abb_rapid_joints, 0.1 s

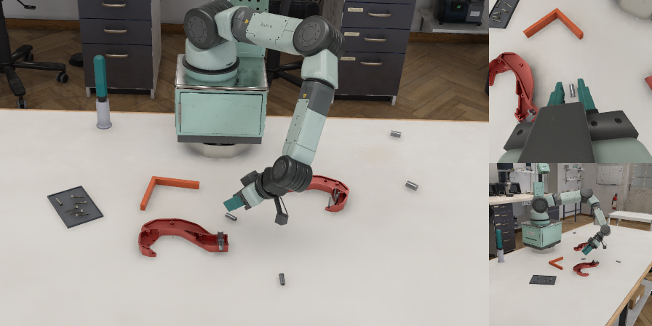R joints -49 75 -40 91 19 65 134, 378 36 58, -44 -55 -71, -78 62 0, 28. Camera 1730 -39 1091, -83 6 -56, 4 100 5
MoveAbsJ [-48.8,74.8,-40.0,91.1,18.7,65.1,134.1], vmax, fine, tool0;
g_MoveTo 28.3;

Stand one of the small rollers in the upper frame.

MoveAbsJ [-48.6,75.7,-39.7,90.3,19.0,64.9,134.4], vmax, fine, tool0;
